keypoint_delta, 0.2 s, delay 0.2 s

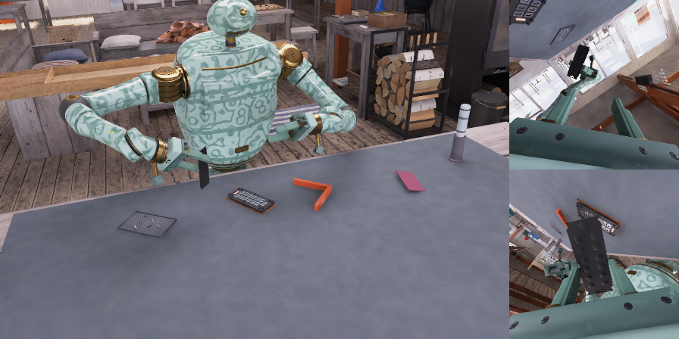R -188 578 1148, 75 51 42, -65 68 34, 47. L 37 531 1225, -87 0 -49, 34 -71 -62, 60. Base. Camera 1503, -2 47 88, 100 5 0

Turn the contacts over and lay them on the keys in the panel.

R578497530510438504537438519 L498500499499504503502497498
